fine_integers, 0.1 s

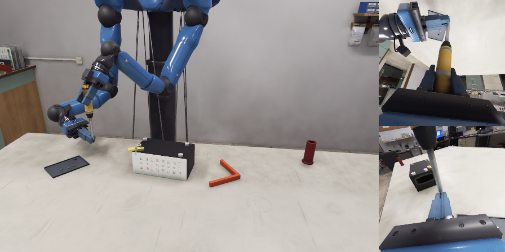R 520 -170 103, 41 86 -30, 90 -43 0, 2. L 542 -170 275, 52 -36 -77, 57 82 0, 34. Base. Camera 1505 341 609, -91 -10 -39, -11 99 1
52042,-16991,10263,-18018,-11314,-13188,248,54183,-17008,27502,7449,23586,-2662,3411,0,0,0

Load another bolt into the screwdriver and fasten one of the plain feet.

52057,-17002,10316,-17914,-11280,-13304,564,54106,-17020,27169,7457,23595,-2663,2425,-2,10,2
